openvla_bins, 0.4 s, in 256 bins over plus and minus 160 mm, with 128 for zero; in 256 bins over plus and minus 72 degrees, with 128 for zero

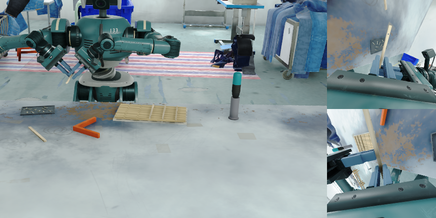R -417 -161 1897, 69 67 29, -73 65 21, 9. L -396 -150 1857, -73 65 21, -69 -67 -28, 12. Base. Camera 705, 3 -94 -35

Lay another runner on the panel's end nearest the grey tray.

128 128 128 128 128 128 0 126 130 128 128 128 128 28 128 128 128
